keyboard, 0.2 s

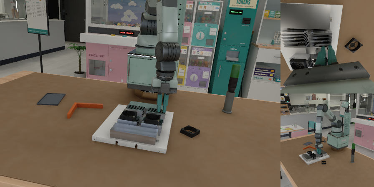R 108 345 828, 0 100 0, 100 0 0, 11. Camera 428, 2 33 94, 100 -7 0

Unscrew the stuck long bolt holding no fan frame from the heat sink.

> d1 e21
